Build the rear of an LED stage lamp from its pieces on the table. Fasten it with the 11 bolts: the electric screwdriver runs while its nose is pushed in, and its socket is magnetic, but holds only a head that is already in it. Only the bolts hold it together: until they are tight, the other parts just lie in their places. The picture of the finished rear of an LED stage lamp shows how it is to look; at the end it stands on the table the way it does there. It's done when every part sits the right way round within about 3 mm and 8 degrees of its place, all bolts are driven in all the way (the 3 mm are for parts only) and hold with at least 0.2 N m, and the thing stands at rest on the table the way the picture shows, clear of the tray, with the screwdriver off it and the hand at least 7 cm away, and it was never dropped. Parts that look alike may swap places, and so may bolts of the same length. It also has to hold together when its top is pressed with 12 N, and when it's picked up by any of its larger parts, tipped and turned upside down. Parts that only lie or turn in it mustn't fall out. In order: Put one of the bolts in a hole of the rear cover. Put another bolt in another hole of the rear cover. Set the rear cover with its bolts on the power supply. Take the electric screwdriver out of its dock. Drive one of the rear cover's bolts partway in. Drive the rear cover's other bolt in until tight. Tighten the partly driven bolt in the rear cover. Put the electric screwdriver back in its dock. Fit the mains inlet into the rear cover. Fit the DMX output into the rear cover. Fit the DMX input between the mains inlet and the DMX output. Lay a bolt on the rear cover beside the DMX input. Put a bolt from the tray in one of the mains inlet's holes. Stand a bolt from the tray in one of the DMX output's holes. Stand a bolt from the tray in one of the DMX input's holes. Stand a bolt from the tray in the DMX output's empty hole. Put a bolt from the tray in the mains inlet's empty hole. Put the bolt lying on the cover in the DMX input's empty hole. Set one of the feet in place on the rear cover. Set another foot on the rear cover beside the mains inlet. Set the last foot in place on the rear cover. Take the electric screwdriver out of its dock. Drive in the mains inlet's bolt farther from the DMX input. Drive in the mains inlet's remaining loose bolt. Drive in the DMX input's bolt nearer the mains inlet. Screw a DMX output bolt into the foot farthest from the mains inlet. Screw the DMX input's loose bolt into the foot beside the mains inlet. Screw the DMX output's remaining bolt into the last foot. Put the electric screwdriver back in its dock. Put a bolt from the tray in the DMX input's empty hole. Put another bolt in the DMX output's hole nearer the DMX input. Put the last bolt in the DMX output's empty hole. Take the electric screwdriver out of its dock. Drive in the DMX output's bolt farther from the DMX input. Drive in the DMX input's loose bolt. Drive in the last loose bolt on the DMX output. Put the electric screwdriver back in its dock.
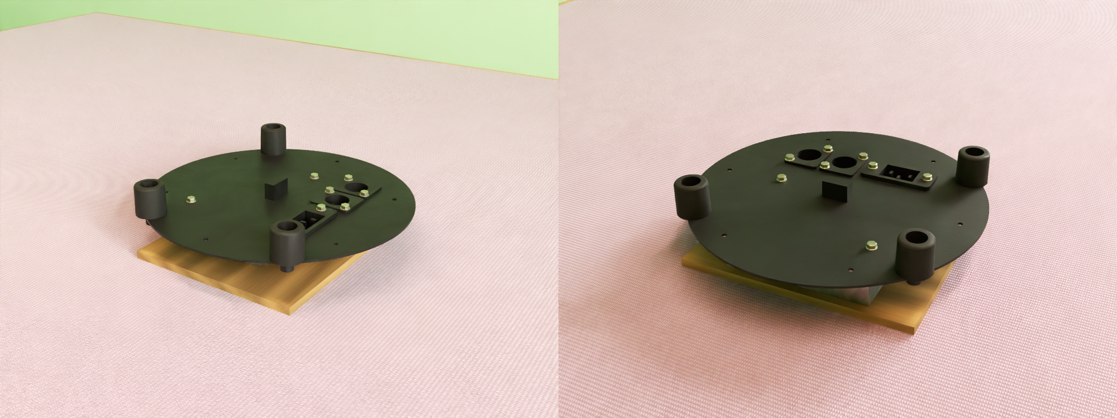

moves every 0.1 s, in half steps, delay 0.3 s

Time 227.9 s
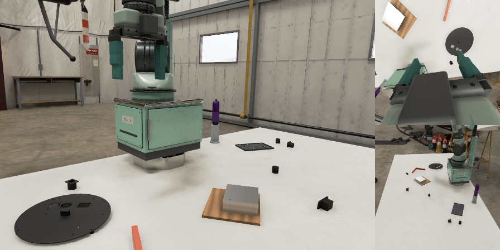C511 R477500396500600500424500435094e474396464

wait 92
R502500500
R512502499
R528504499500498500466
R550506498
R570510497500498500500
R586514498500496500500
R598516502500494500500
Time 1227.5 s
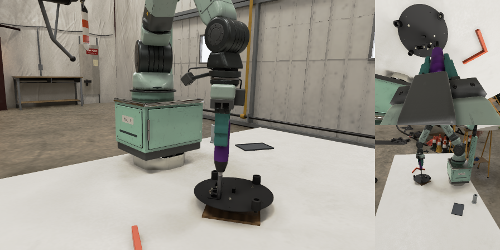C511 R523536399499600500479499402033e492412437

hold
hold
hold
hold
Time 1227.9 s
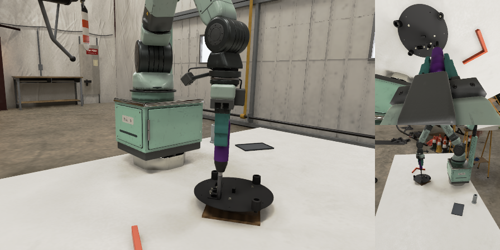C511 R523536399499600500479499402033e492412437

hold
hold
hold
hold
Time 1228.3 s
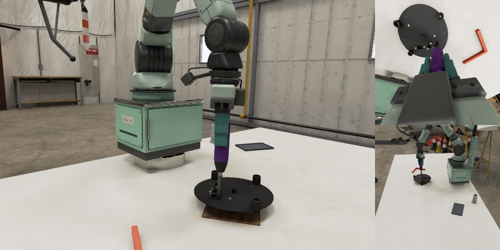C511 R523536399499600500479499402033e492412437

hold
hold
hold
hold
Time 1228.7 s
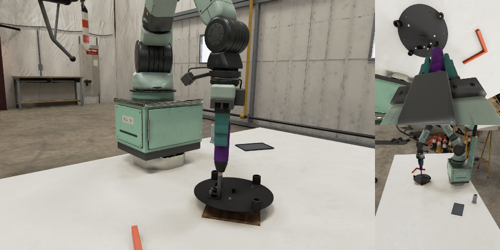C511 R523536399499600500479499402033e492412437

hold
R500506500
R500502500
R500496502
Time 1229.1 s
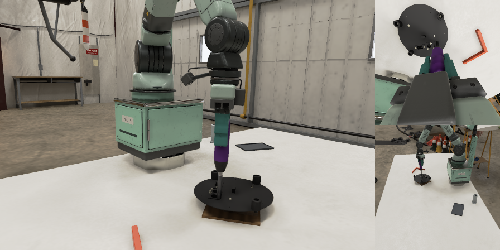C511 R523536399499600500479499402033e492412437

R500488504
R500484508
R505478516
R505482522
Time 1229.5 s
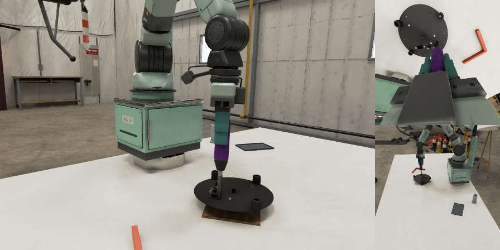C511 R523535399499600499479499402033e492411438

R505490524
R505498522
R505502516
R502502510
